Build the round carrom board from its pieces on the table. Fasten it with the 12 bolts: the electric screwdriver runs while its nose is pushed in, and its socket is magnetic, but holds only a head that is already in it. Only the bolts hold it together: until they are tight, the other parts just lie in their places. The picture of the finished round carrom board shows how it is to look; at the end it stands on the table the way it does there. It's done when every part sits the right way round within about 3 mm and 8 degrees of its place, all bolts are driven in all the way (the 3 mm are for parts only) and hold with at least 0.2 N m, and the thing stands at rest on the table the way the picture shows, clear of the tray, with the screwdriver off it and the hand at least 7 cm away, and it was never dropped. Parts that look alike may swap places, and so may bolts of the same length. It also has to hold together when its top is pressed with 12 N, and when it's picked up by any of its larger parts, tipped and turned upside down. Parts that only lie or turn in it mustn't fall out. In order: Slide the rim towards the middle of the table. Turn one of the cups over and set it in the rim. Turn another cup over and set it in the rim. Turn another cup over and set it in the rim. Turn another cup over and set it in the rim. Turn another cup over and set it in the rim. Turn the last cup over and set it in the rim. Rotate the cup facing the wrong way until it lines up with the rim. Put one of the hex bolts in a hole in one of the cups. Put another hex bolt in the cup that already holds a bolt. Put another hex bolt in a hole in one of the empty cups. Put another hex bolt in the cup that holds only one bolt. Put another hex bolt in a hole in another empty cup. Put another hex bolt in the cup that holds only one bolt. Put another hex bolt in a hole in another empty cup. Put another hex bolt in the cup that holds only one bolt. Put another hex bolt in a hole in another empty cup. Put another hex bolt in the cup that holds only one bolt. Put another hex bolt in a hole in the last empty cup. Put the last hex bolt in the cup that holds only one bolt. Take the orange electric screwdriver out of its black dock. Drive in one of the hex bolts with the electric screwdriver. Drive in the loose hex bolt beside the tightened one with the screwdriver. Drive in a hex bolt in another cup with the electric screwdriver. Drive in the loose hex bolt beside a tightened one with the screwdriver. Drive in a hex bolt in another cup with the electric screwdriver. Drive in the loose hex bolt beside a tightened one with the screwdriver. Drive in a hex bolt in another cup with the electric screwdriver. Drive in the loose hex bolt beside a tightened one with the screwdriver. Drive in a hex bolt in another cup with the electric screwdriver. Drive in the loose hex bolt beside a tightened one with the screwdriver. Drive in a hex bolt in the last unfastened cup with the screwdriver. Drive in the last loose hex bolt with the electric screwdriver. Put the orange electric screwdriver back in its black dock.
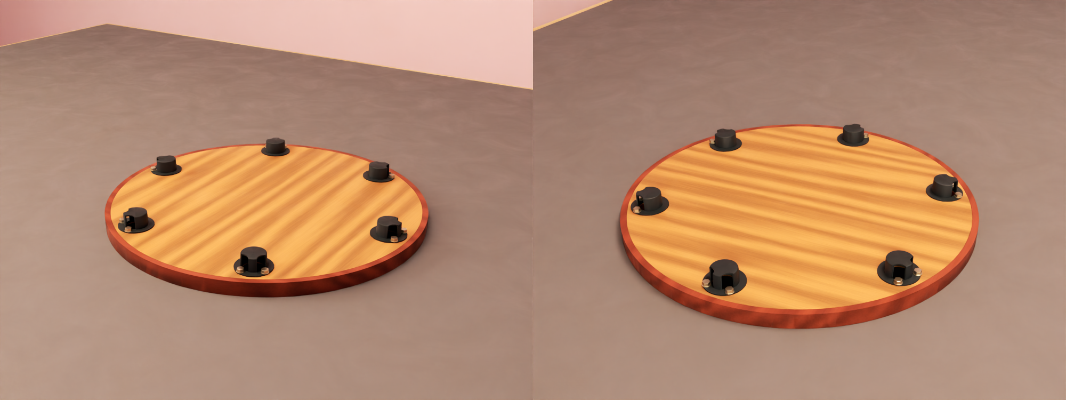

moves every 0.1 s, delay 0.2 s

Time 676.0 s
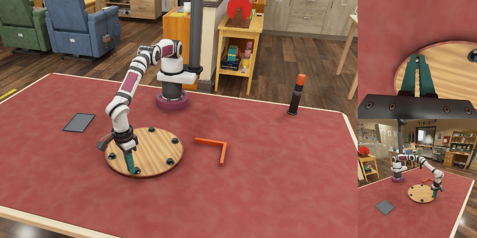C533 R461678435508600502440504580006

R500502500
R500502500
hold
hold
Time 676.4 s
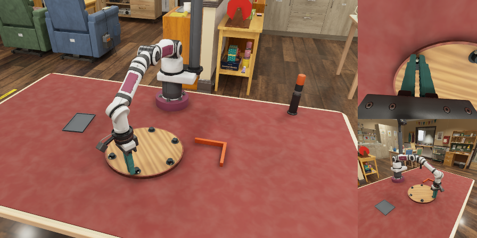C533 R461678435508600501440504580006

R501500501
hold
hold
R501500500
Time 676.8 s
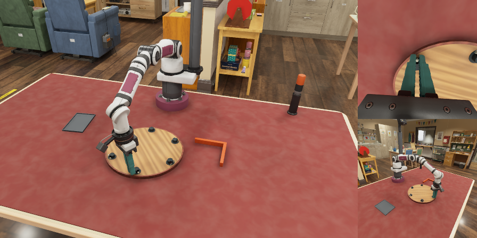C533 R461679435508600501440504580006

hold
R500501500
hold
R499501499
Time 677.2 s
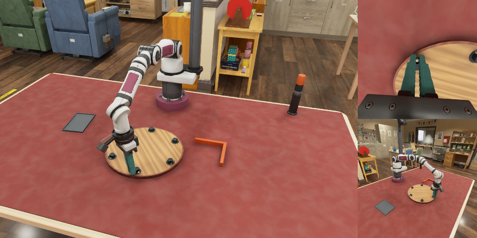C533 R462679435508600501440504580006

hold
hold
R500500500
hold
